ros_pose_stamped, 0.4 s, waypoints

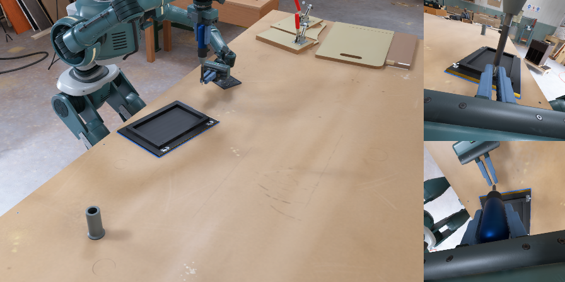R 419 62 274, 0 0 -100, 99 -17 0, 35. L 420 82 94, 2 -100 -2, -100 -2 0, 9. Base. Camera 1247 -1395 991, -39 72 -58, 88 48 2
right_pose: {position: {x: 0.4194, y: 0.0622, z: 0.2742}, orientation: {x: -0.765, y: -0.644, z: 0.001, w: 0.001}}
right_gripper: {position: 0.0350}
left_pose: {position: {x: 0.4201, y: 0.0818, z: 0.0943}, orientation: {x: 0.510, y: -0.501, z: 0.497, w: 0.491}}
left_gripper: {position: 0.0085}
base: {forward: 0.0000, left: 0.0000, turn_left: 0.000}

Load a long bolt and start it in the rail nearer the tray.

right_pose: {position: {x: 0.4105, y: 0.0460, z: 0.2816}, orientation: {x: -0.765, y: -0.644, z: 0.001, w: 0.001}}
right_gripper: {position: 0.0000}
left_pose: {position: {x: 0.4235, y: 0.1125, z: 0.1313}, orientation: {x: 0.616, y: -0.410, z: 0.478, w: 0.473}}
left_gripper: {position: 0.0093}
base: {forward: 0.0000, left: -0.0001, turn_left: 0.000}
